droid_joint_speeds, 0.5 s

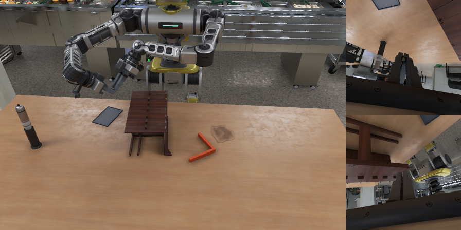R joints 69 50 -66 76 119 -108 78, 414 -241 217, -49 51 -71, -72 -69 0, 2. L joints 81 -7 -89 96 42 -69 63, 399 -225 233, 49 -51 -71, 72 69 1, 12. Torso joints 422. Base. Camera 1437 143 888, -79 -8 -61, -9 100 -1

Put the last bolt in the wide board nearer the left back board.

[0.00, 0.00, 0.00, 0.00, 0.00, 0.00, 0.00, 1.00, 0.00, -0.01, 0.00, -0.02, 0.00, 0.01, -0.01, 1.00, 0.000, 0.000, 0.000, 0.000]
